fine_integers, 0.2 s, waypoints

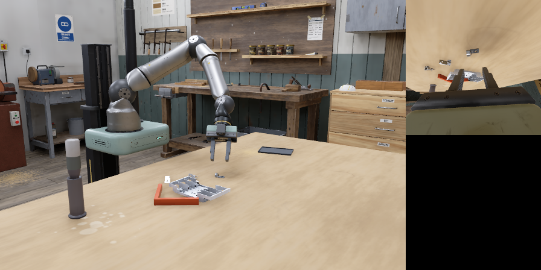R 550 11 71, 31 -57 -77, 88 48 0, 42. Base. Camera 1278 -1000 430, -61 76 -22, 78 62 0
54988,1132,7116,12712,21538,-4685,4234,0,0,0

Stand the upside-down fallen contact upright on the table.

54996,1091,7113,12716,21546,-4682,4234,13,-1459,-11
